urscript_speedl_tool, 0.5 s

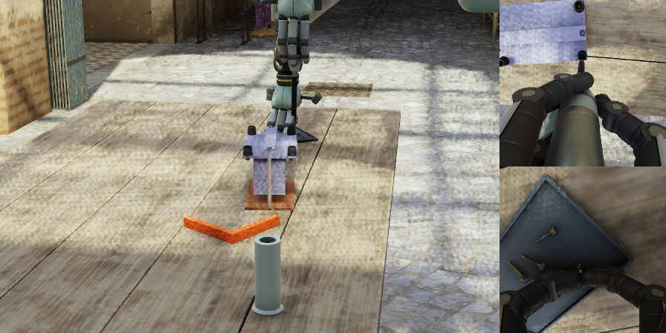R 95 564 2112, -1 100 -2, -36 -3 -93, 0, tips 0 -9 128, 23 92 138, 0 5 130, -23 93 137. L 96 284 1740, -1 100 -2, 19 2 98, 24, tips 0 18 144, 23 0 145, 0 -24 146, -23 3 143. Camera 568, 0 29 96, 100 1 0

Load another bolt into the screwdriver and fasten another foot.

speedl(in_tool([0.000, 0.000, 0.000, 0.00, 0.00, 0.00]), a=5) # right
rq_move(255) # right
set_thumb([0.000, 0.000, 0.000]) # right
set_index([0.000, -0.005, 0.003]) # right
set_middle([0.000, 0.000, 0.000]) # right
set_ring([0.000, -0.013, 0.008]) # right
speedl(in_tool([0.000, 0.000, 0.000, 0.00, 0.00, 0.00]), a=5) # left
rq_move(236) # left
set_thumb([0.000, 0.000, 0.000]) # left
set_index([0.000, 0.000, 0.000]) # left
set_middle([0.000, 0.000, 0.000]) # left
set_ring([0.000, 0.000, 0.000]) # left
